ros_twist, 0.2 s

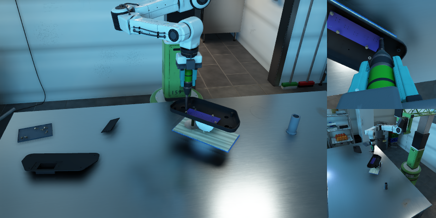R 695 -105 272, 0 0 -100, -1 -100 0, 36. Base. Camera 1739 -351 844, -83 12 -55, 14 99 0

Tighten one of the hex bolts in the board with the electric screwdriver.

twist: {linear: {x: -0.005, y: 0.002, z: -0.040}, angular: {x: -0.01, y: -0.04, z: 0.00}}
gripper: {position: 0.000}
cmd_vel: {linear: {x: 0.000, y: 0.000}, angular: {z: 0.00}}
